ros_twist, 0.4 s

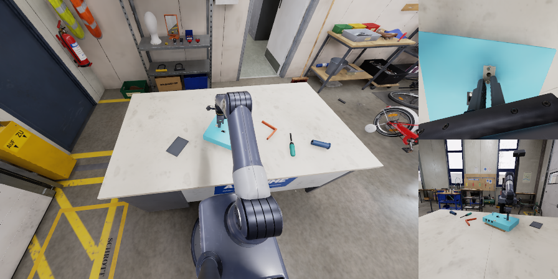R 685 2 82, -1 0 -100, 99 -13 -1, 11. Base. Head -6 54. Camera 15 146 843, 58 -6 -81, -10 -99 0

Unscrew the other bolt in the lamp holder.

twist: {linear: {x: 0.000, y: 0.001, z: 0.000}, angular: {x: 0.00, y: 0.00, z: 0.00}}
gripper: {position: 0.000}
cmd_vel: {linear: {x: 0.000, y: 0.000}, angular: {z: 0.000}}
head: {pan: 0.00, tilt: 0.00}
